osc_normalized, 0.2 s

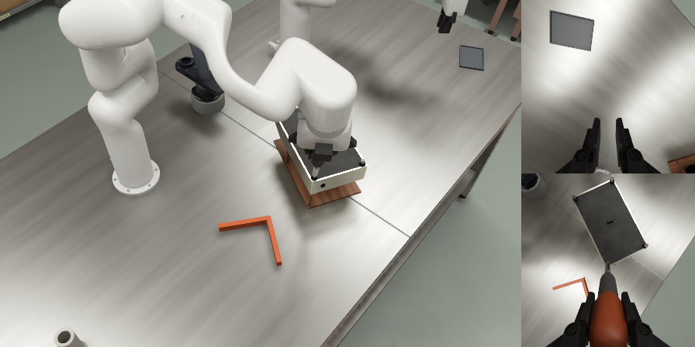R 499 -136 285, -19 28 -94, 81 58 1, 34. L 430 559 200, 0 0 -100, 61 -79 0, 20. Camera 857 -725 1065, -41 46 -79, 74 67 0

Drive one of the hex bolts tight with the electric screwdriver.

[0.000, 0.000, 0.000, 0.000, 0.000, 0.000, 1.00, 0.000, 0.000, 0.000, 0.000, 0.000, 0.000, 0.55]
